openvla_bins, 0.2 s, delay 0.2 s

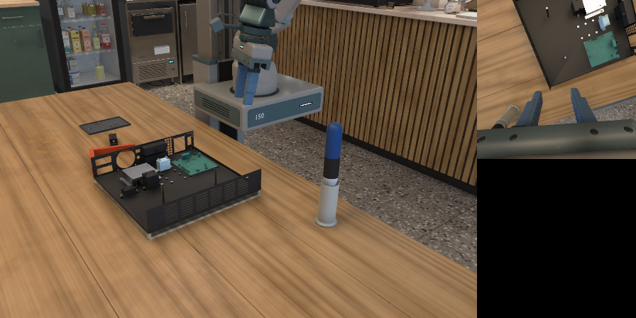R 12 -142 965, -16 91 39, -36 -42 83, 43. Base. Camera 1304, 0 -90 -43

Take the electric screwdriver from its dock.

160 136 106 131 102 108 128 128 128 128
